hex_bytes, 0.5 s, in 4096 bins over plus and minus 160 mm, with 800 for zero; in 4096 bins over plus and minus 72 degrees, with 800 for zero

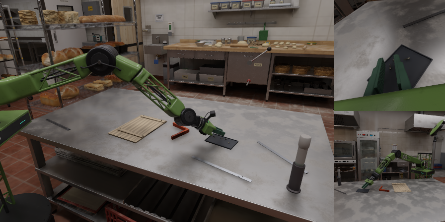R 283 560 1043, 85 48 19, 21 0 -98, 22. Base. Camera 601, -1 38 93, 100 3 0

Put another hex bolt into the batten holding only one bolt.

7DF7FA8138068007FCCF2800800800
